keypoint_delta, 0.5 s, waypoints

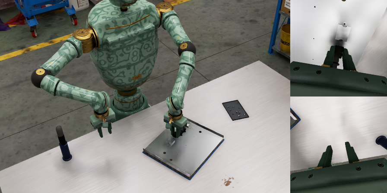R -260 1239 1220, 0 100 1, -87 1 -50, 36. L 82 1334 1287, 0 100 0, -78 0 63, 22. Base. Camera 1380, -4 64 77, 100 5 0

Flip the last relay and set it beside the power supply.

R500500500 L500513500501500498493501504 B500500500
